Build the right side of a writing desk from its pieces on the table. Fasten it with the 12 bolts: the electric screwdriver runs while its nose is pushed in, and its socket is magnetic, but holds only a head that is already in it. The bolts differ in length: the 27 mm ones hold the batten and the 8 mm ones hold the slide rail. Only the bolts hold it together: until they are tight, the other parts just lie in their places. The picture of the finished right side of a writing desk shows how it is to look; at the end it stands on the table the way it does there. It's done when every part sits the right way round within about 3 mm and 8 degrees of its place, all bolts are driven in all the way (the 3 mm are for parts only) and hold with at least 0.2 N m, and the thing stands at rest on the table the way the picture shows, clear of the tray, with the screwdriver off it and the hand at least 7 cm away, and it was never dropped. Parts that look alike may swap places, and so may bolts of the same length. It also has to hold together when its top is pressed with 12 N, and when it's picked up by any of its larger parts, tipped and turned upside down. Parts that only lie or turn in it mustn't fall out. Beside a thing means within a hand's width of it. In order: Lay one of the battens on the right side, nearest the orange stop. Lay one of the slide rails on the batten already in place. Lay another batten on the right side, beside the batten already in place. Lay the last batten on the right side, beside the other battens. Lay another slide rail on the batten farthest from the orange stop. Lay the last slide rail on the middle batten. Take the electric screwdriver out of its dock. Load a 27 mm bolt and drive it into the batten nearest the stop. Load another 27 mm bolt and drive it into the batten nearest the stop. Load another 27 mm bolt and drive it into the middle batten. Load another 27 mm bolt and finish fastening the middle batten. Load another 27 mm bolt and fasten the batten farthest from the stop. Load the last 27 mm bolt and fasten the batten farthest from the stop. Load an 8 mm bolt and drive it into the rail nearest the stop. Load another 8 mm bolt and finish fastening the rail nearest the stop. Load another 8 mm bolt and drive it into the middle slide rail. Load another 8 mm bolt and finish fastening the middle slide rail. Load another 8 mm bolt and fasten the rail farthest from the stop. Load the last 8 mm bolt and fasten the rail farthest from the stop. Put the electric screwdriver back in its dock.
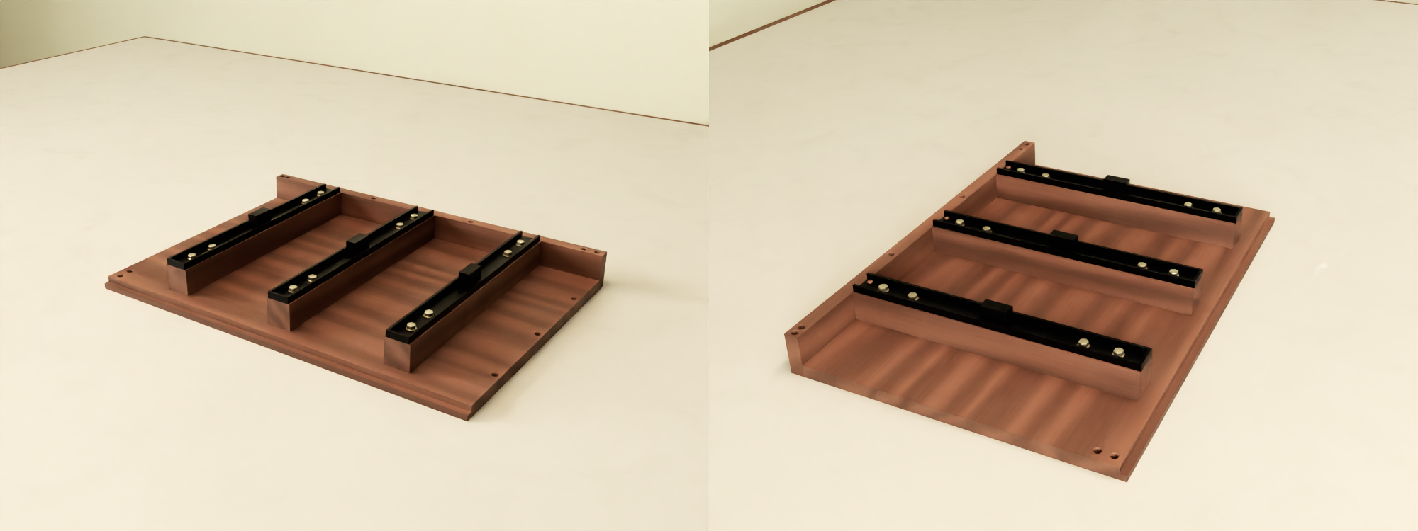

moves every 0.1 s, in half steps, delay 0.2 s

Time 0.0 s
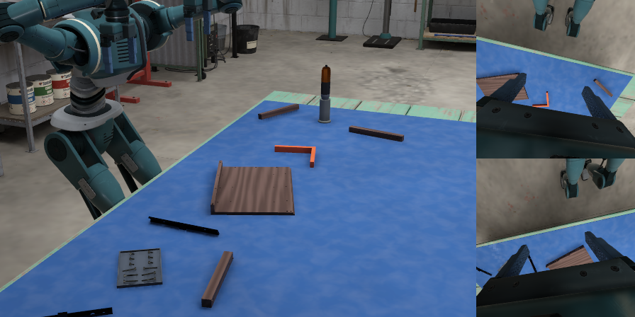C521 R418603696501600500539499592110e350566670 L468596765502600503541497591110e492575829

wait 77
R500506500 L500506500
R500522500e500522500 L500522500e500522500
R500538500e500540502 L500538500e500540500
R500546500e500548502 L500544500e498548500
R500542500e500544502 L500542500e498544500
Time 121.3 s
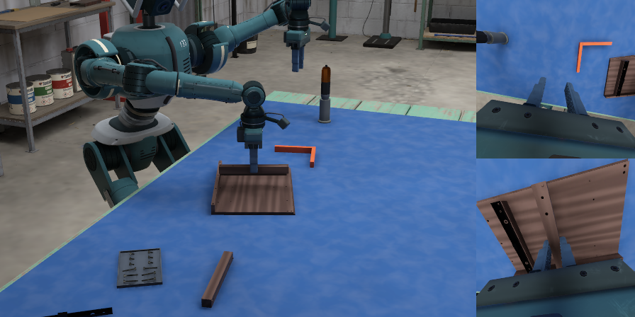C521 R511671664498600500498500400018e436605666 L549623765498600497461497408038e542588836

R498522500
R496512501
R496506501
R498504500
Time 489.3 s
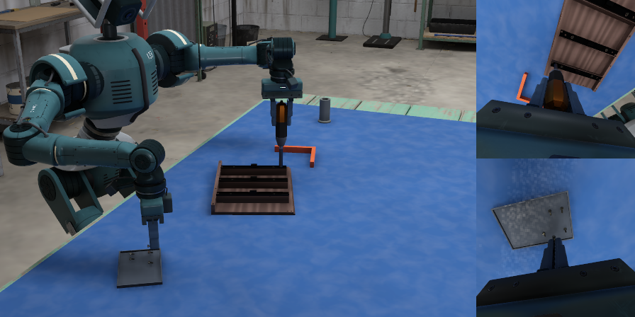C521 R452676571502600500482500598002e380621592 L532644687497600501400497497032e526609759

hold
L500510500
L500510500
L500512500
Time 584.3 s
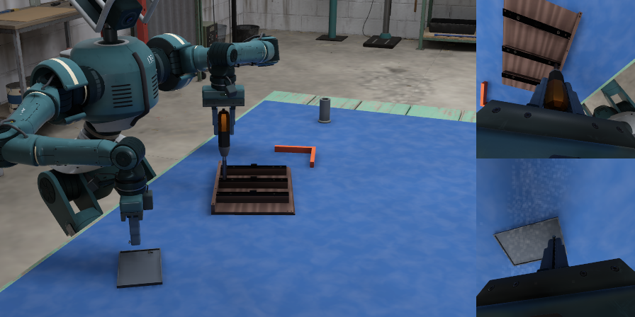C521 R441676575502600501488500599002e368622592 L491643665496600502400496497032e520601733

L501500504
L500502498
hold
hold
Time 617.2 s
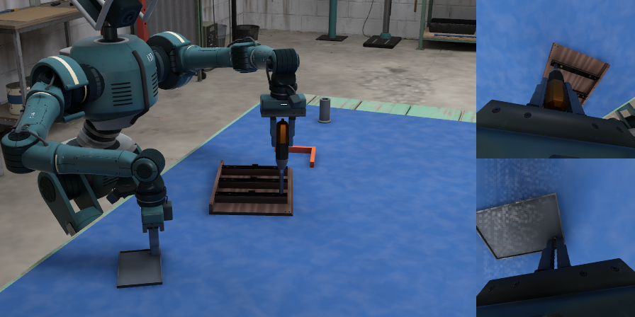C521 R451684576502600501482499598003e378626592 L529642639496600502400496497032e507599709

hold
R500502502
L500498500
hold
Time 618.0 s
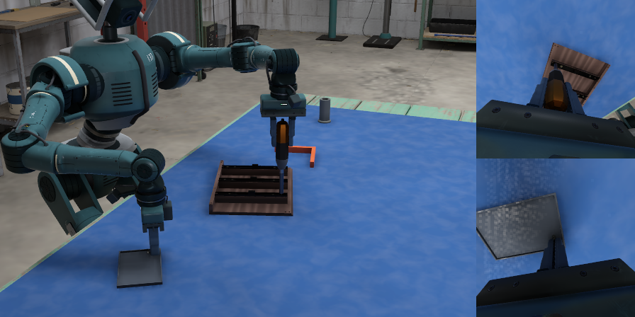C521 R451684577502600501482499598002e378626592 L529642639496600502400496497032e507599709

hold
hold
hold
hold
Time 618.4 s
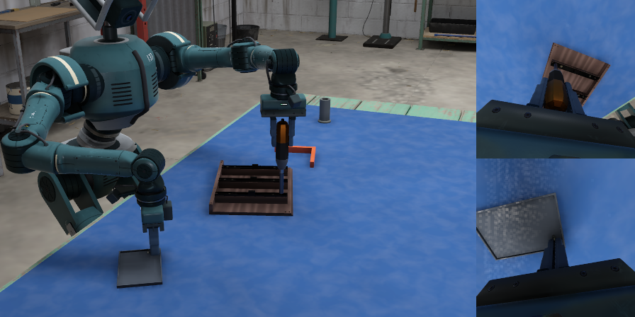C521 R451684577502600501482499598002e378626592 L529642639496600502400496497032e507599709

hold
R500498502
R500490502 L498498500
R500478500
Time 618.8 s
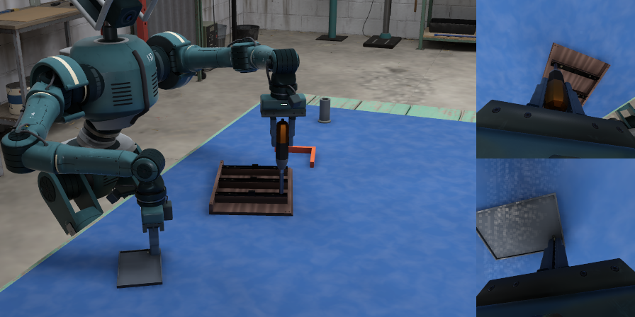C521 R451684577502600501482499598002e378626592 L529642639496600502400496497032e507599709

R500470498 L498500502
R500470500 L498502502
R500476502 L498502500
R500486500
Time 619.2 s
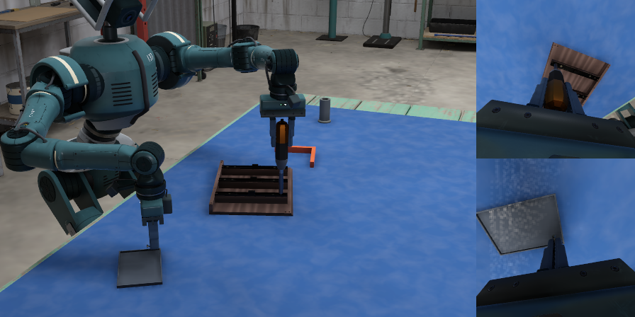C521 R451679577502600501482499598002e378624592 L529642639496600502400496497032e507599710

R500494500
hold
hold
hold
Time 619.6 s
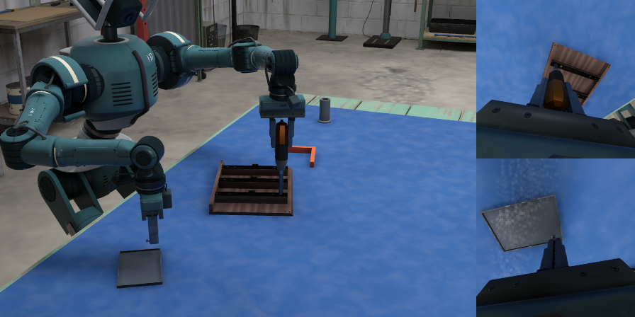C521 R451676577502600501482499598002e378623592 L529643639496600502400497497032e507600710

hold
L500500500
hold
hold
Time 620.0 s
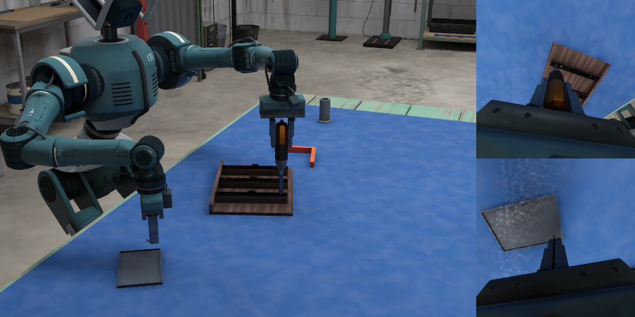C521 R451676577502600501482499598002e378623592 L529643639496600502400496497032e507600710

L498502500
hold
L500502500
hold
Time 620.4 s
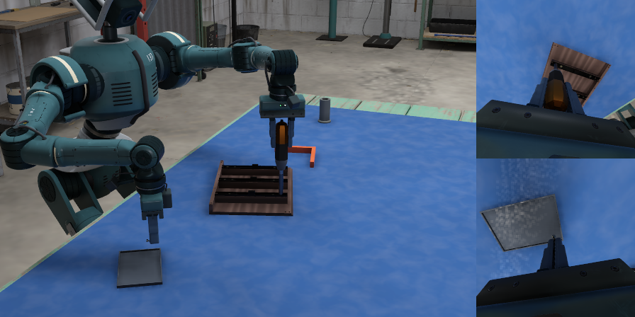C521 R451676577502600501482499598002e378623592 L529643639497600502400497497032e507600710

hold
hold
hold
hold
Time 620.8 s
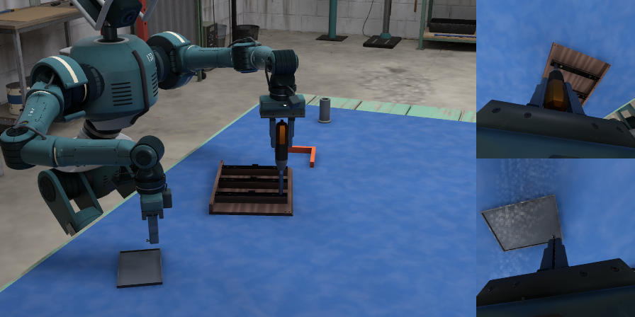C521 R451676577502600501482499598002e378623592 L529643639496600502400496497032e507600710

L504500497
L508500497
L500500498
L494500499
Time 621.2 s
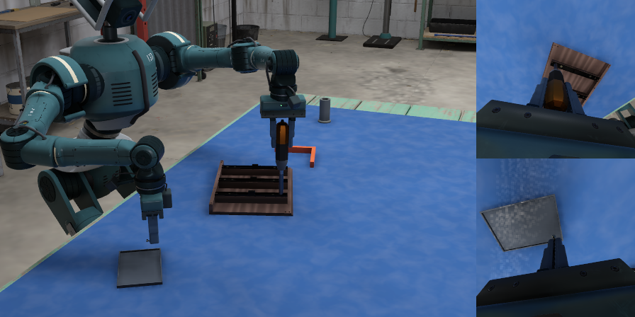C521 R451676577502600501482499598002e378623592 L529643639496600502400496497032e507600709

L500500500
L506500501
L502500498
L495500495
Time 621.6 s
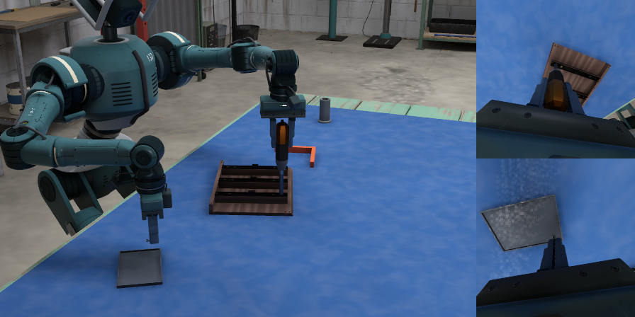C521 R451676577502600501482499598002e378623592 L529643639496600502400496497032e507600709

L496500501
L501500506
L503500504
L502500498
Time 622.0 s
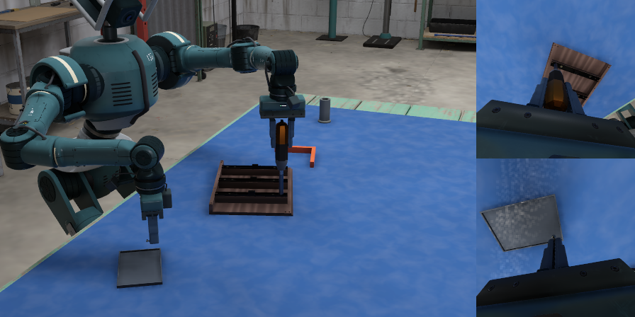C521 R451676577502600501482499598002e378623592 L529643639497600502400497497032e507600709

hold
hold
hold
hold
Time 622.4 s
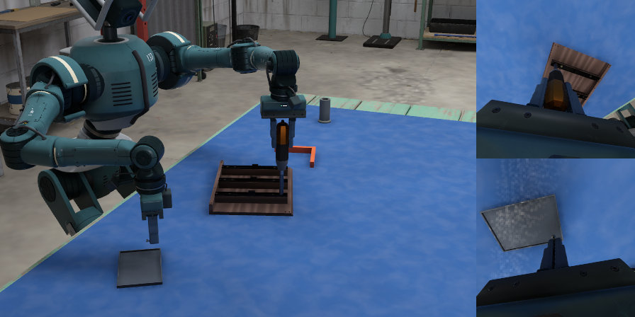C521 R451676577502600501482499598002e378623592 L529643639496600502400496497032e507600709

L500500498
hold
L500504498
L500508498
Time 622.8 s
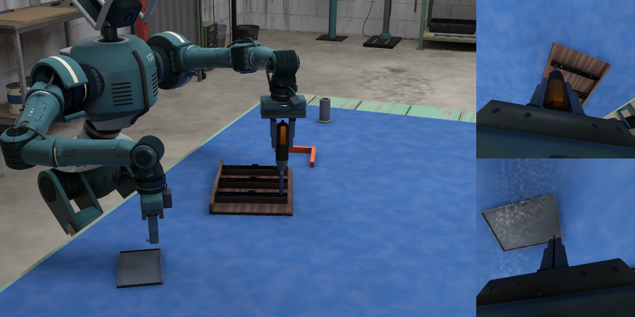C521 R451676577502600501482499598002e378623592 L529643639496600502400496497032e507600709

hold
L500508498
L500508498
hold
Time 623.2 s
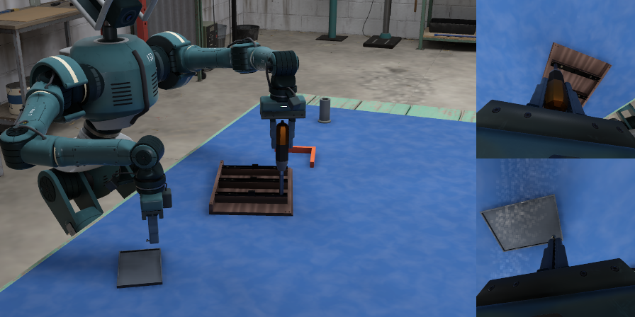C521 R451676577502600501482499598002e378623592 L529643639496600502400496497032e507600709

L500508498
hold
hold
L502508498
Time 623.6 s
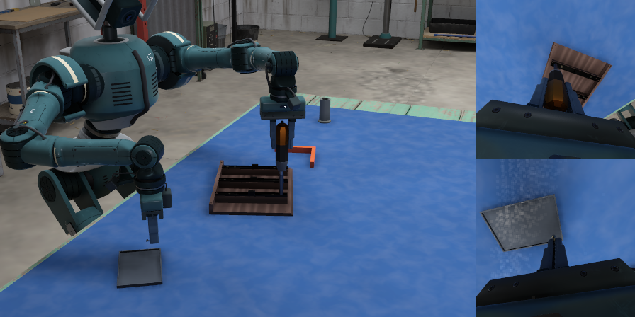C521 R451676577502600501482499598002e378623592 L529643639497600502400497497032e507600709

hold
L500508498
hold
hold
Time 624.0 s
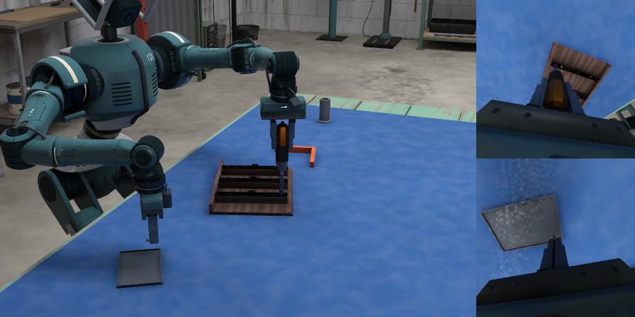C521 R451676577502600501482499598002e378623592 L529643639496600502400496497032e507600709

hold
hold
hold
hold
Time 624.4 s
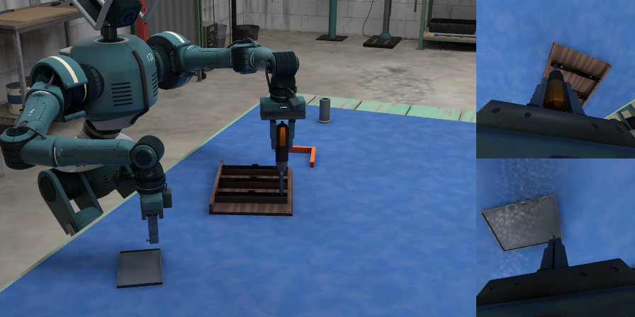C521 R451676577502600501482499598002e378623592 L529644639496600502400497497032e507600709

L500508498
L500510498
L500512498
hold
